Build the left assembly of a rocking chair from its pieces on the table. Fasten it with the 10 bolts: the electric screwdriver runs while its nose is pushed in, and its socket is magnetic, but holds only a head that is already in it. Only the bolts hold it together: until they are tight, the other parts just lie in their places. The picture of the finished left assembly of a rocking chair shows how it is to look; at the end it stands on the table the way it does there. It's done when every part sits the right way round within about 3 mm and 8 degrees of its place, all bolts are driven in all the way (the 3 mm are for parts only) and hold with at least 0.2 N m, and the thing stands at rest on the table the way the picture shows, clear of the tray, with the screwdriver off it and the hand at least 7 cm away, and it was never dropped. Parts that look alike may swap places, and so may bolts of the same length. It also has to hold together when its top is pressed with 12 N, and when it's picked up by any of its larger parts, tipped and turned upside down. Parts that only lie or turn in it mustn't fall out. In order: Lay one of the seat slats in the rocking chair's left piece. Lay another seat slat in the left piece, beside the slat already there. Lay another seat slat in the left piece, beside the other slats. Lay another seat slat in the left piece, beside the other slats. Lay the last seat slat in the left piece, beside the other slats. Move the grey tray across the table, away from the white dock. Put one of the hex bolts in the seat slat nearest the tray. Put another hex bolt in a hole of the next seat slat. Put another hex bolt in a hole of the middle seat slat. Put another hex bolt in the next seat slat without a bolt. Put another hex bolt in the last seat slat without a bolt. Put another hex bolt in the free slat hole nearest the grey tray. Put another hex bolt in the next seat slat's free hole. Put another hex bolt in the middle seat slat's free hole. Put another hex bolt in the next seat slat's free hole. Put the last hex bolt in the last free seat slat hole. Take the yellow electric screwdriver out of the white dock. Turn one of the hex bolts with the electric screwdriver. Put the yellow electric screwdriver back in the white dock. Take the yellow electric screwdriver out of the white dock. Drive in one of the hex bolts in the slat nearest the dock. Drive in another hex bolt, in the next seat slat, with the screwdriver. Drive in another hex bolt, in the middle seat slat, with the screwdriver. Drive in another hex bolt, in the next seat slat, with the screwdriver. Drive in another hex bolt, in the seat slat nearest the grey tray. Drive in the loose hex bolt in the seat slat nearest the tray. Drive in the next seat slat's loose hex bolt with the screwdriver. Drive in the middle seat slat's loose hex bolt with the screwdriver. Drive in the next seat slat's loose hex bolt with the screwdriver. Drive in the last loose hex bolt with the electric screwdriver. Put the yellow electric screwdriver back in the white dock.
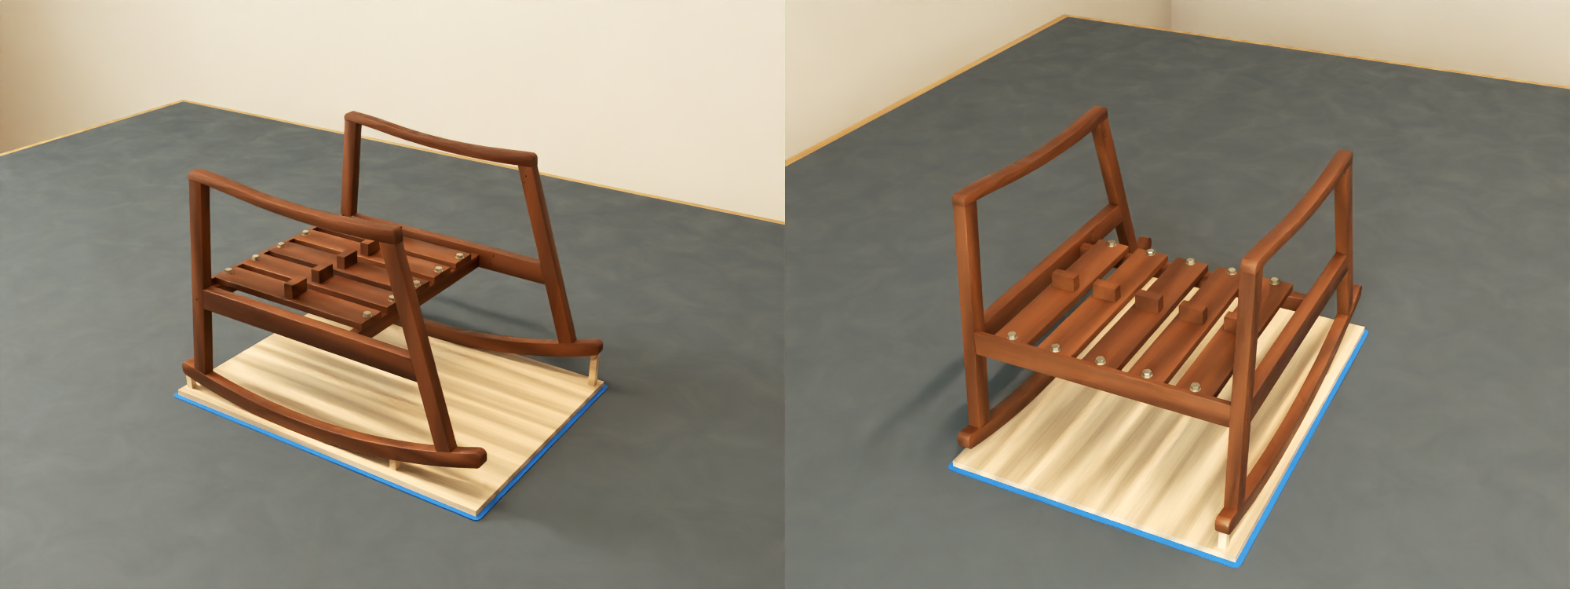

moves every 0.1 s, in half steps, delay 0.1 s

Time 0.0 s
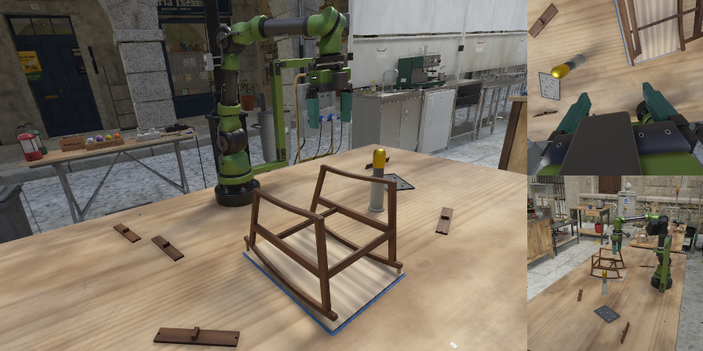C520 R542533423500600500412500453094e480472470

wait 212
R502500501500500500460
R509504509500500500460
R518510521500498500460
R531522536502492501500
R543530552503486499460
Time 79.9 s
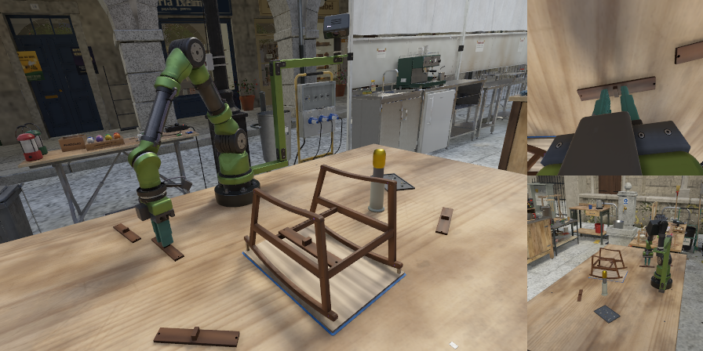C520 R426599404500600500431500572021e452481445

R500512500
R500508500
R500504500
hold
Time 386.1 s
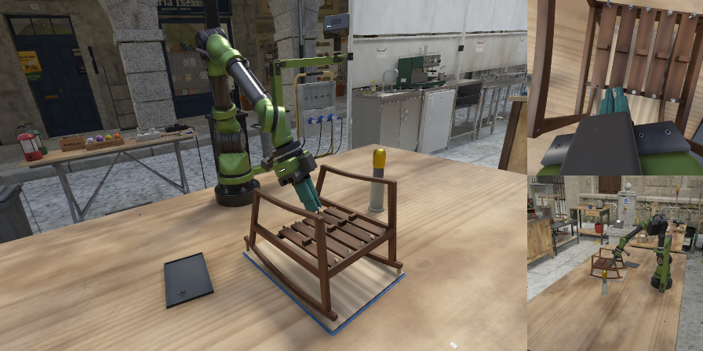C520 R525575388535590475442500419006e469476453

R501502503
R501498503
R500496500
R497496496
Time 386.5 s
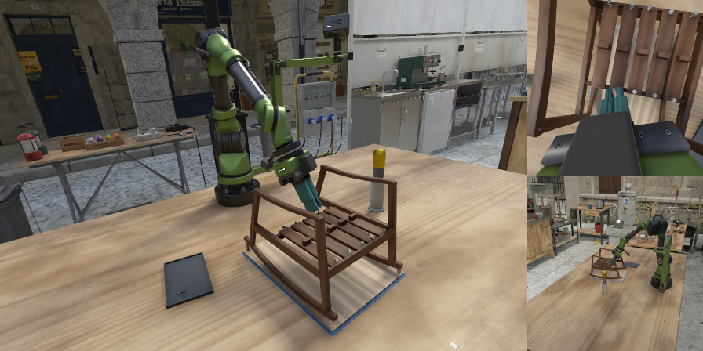C520 R525574388535590475442500418006e469475453

R497500496
R499504497
R500504500
R500506500
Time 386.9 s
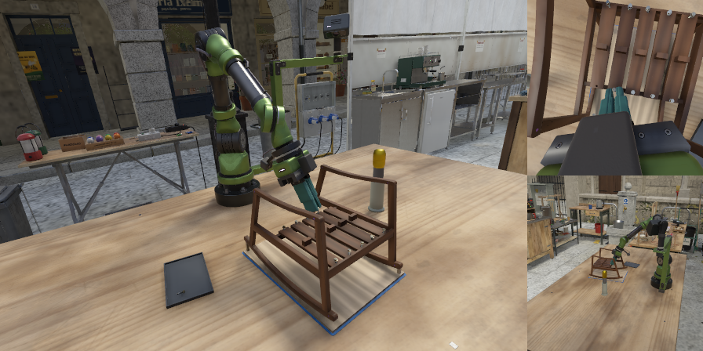C520 R525575388535590475442500418006e468476452

hold
hold
hold
hold
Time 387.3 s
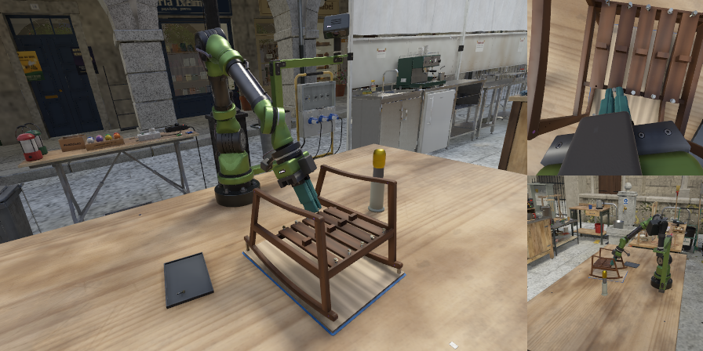C520 R525575388535590475442500419006e468476452

hold
hold
R502502501
R502504501500500500515
R500504500500500500508
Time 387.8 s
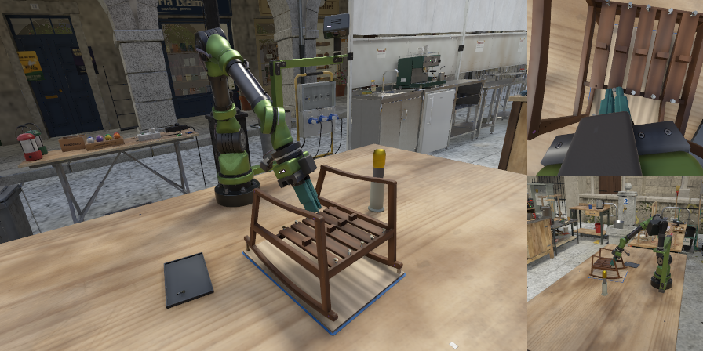C520 R525575388535590475442500419006e469476452

hold
hold
hold
hold
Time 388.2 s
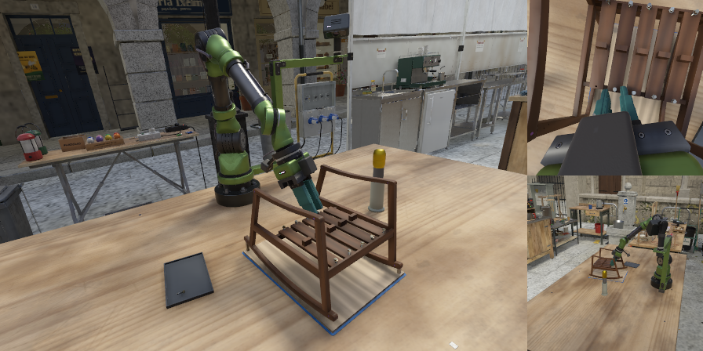C520 R525576388535590475442500419015e469476451

hold
hold
hold
hold
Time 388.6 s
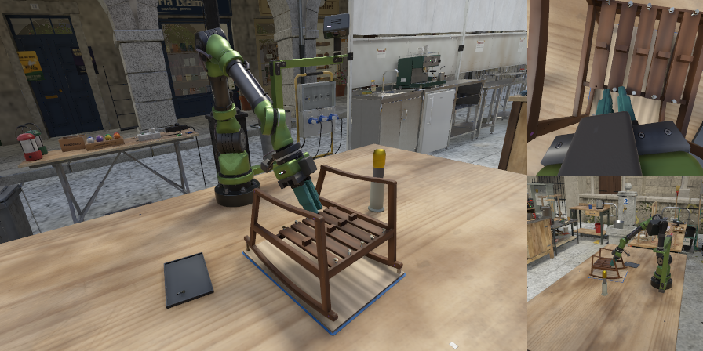C520 R525576388535590475442500419014e469476451

hold
hold
hold
hold
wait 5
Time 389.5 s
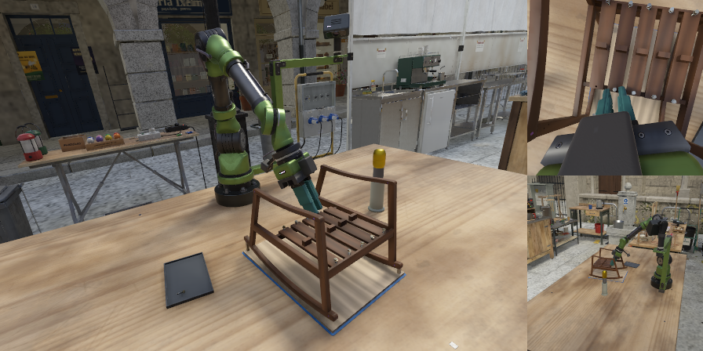C520 R525576388535590475442500419014e469476451

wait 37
R500498500
R499490502
R496478503
R489460503501504498500
R481440502503510499500
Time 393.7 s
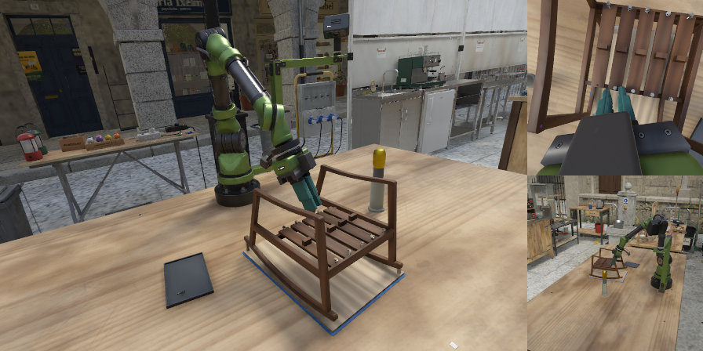C520 R524571388535590475441500419014e468474456

R465426498508522497500
R452420493513534496500
R441428487518546496500
R437442483521552495511
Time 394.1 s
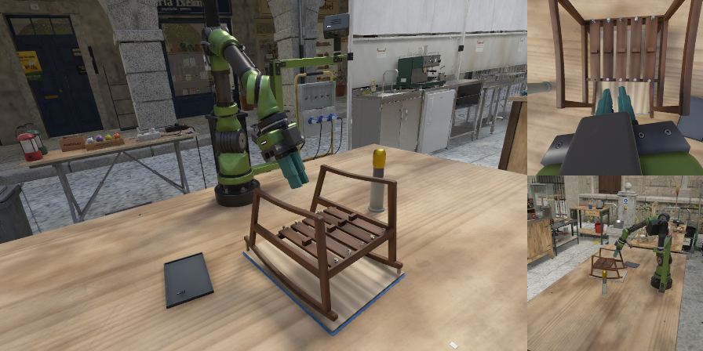C520 R514555387531592475424508436014e470472468

R430454482519556494500
R425464484519556494500
R423480483520556492500
R422496482520556492500
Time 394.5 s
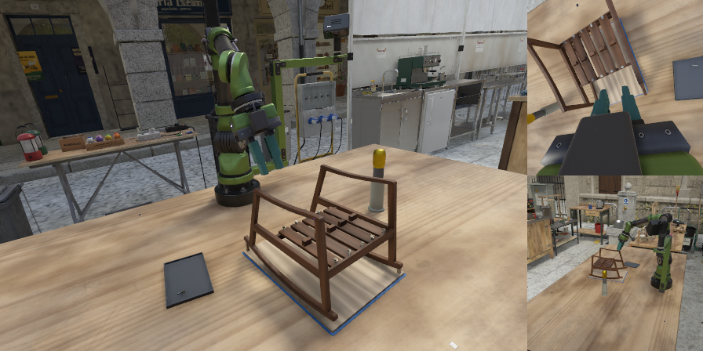C520 R498547383526594476405520475025e470472470

R424508481520556492500
R427516480519554494500
R429526477519554494500
R431534473522556493500
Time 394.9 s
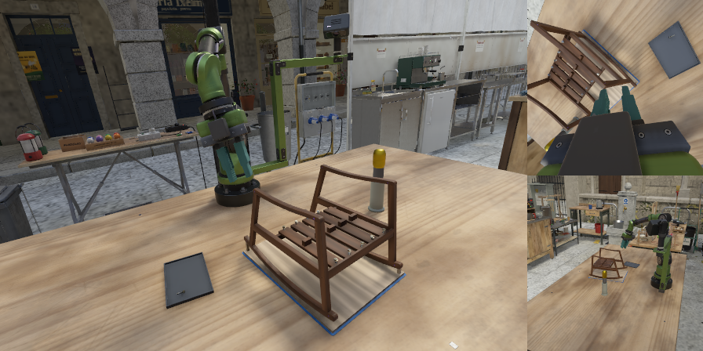C520 R482550379522596480405526519025e466473464

R434540470522556493500e480514447
R438546468519554494500
R445552467521554495500
R447556468521554495500
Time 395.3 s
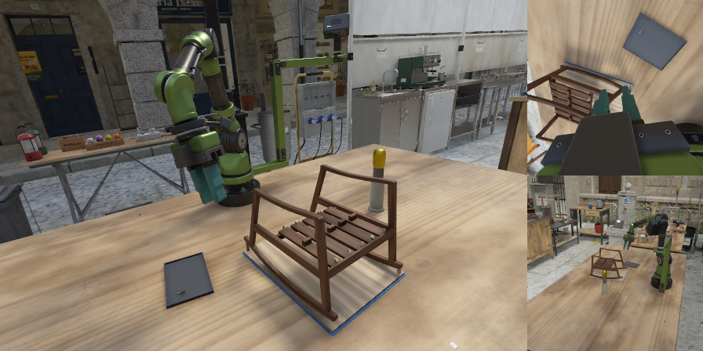C520 R468560372520597487423524559025e461476452

R454560467520554497500
R457564466522554498500
R460570468524554497500
R463574472522554498500
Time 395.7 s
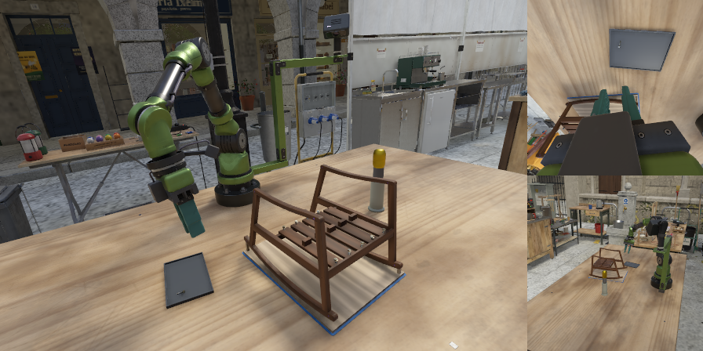C520 R458574365520598496455513588025e457485437

R474580477519546498500
R482584482516538499500
R490572488511524501500
R494552495504512500500
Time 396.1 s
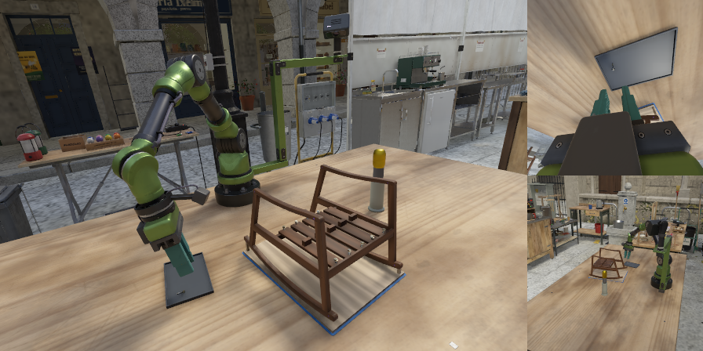C520 R454591361520598503481501598025e455495425

R497534496502506501500
R499522497
R501514498500500500500
R500510500
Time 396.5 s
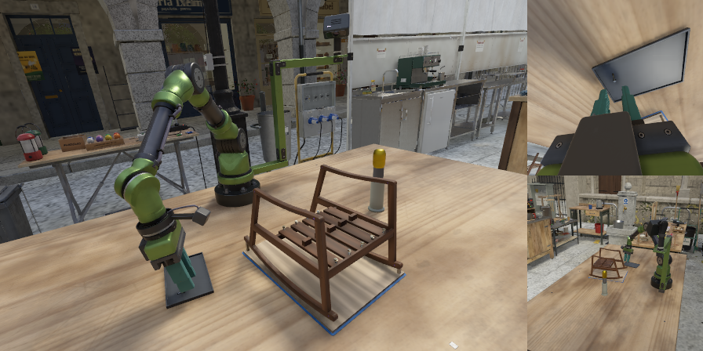C520 R454597360520598503484500599025e454497422

R500508500
R500508500
hold
hold
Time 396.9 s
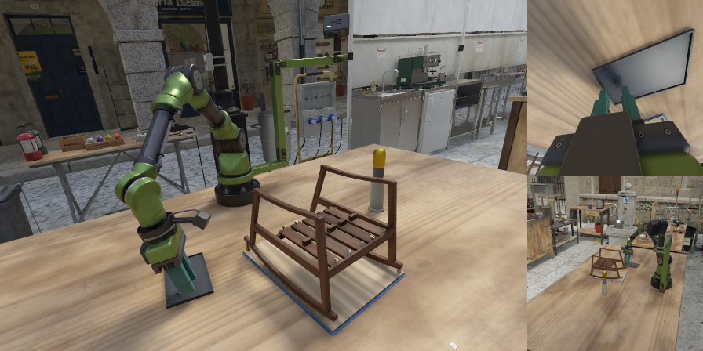C520 R454598360520598503484500599025e454498421

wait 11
R500502500500500500486
R499502502
R500504504500502500500
R498506504
R499506502
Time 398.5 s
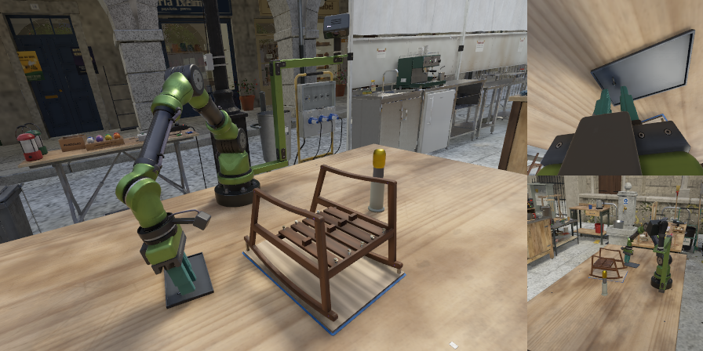C520 R454599361520598503485500599011e454498421

R500506500
R500508500
R500508500
R500508500
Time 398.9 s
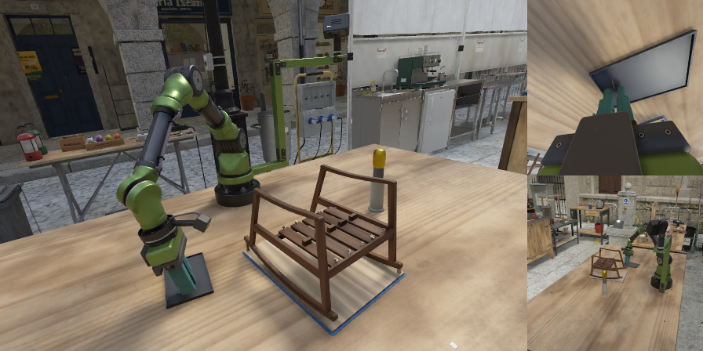C520 R453600361520598503485500599011e454499421

R498506499
R498504499
hold
hold
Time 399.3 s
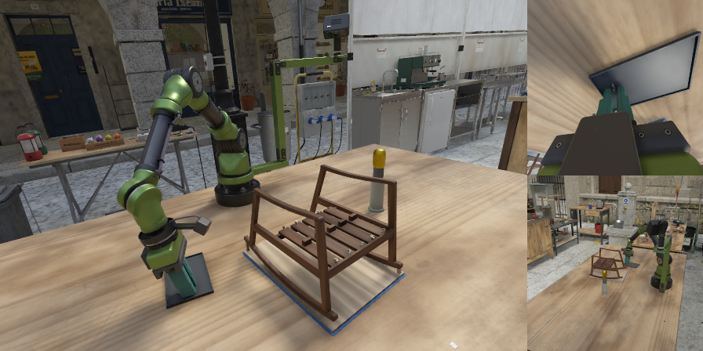C520 R453602361520598503485500599011e453499420

R500500500500500500489
hold
hold
hold
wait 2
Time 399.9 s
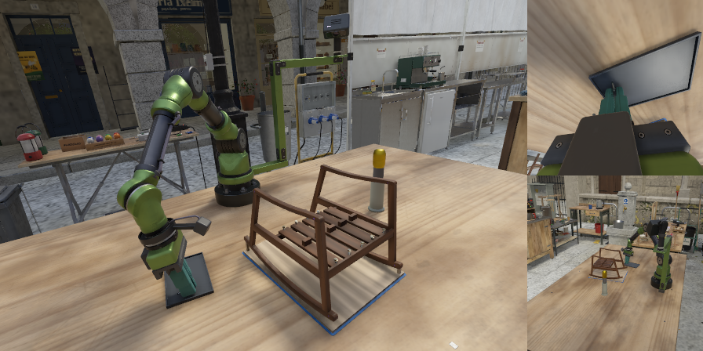C520 R453602361520598503485500599006e453499420

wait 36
R500490500
R502476501
R508452511499500497500
R515430523499502493500
R532420539496504478500e489448560
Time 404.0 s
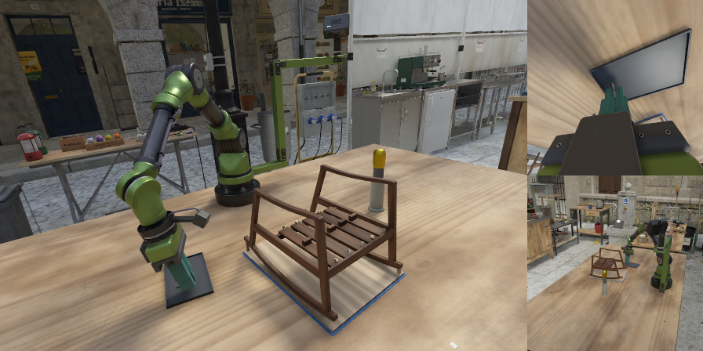C520 R454594362522598502485501599006e455493426

R550422551494508463500
R559430555492512451500
R567436557491514444500e496462561
R572438557491516439500e514466552
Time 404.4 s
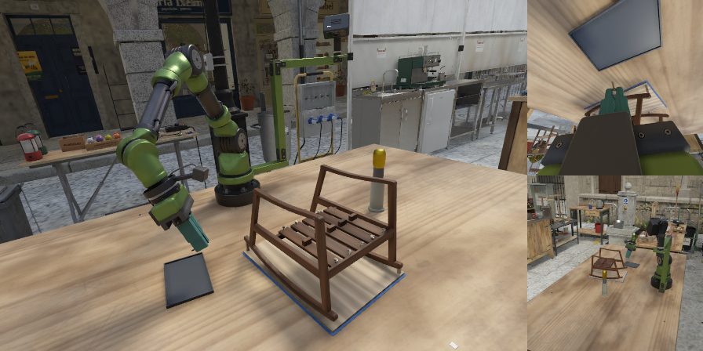C520 R465578373548587495494510599006e452483441

R576436557491518439500e524470549
R581436553489520443500
R584438546490520445500e524478541
R592444536492520446500
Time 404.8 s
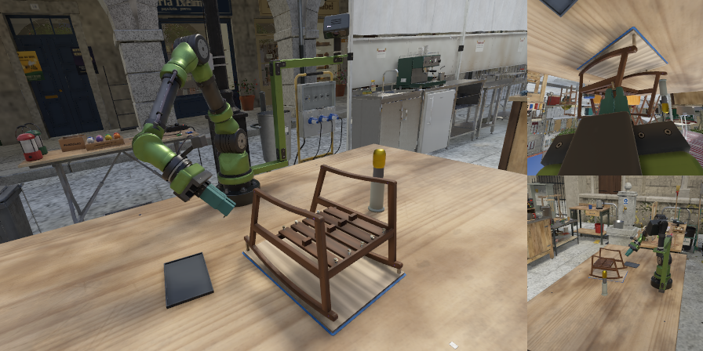C520 R482564385578559479514516598006e457477451

R602450526493520449500
R605464514494522454500
R606478501494522459500
R604496491495524461500
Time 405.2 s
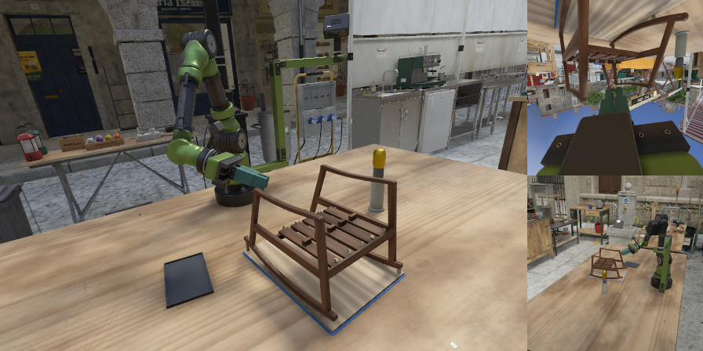C520 R504555390589526464534513593006e461476453

R600512489498524465500
R594528492498524470500
R587540498499522472500e530556398
R567544505498516481500
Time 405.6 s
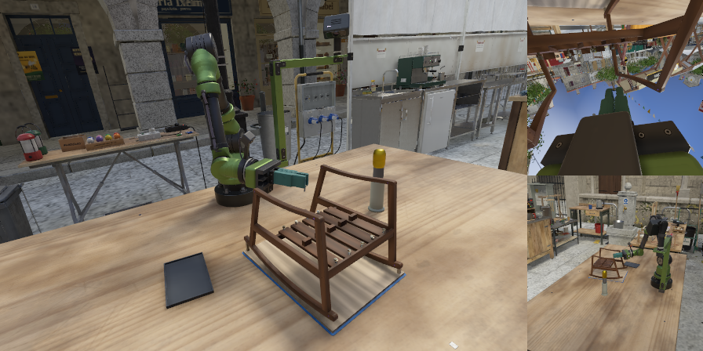C520 R525558388585503448552504585006e466484435

R543540513498510490500
R521530516500506496500
R507522513
R501516507
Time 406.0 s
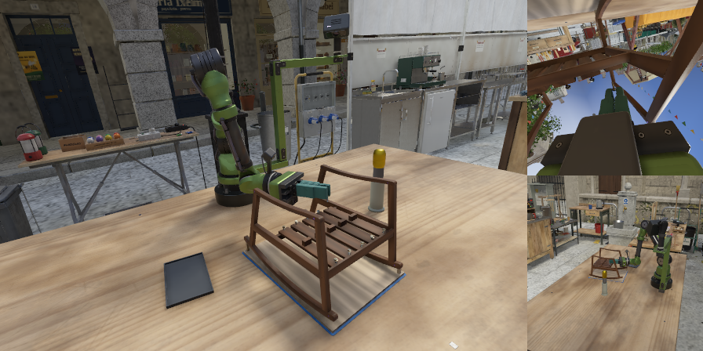C520 R533566390581496442558500581006e469493425

R502512501
R503510499
R503508499
hold
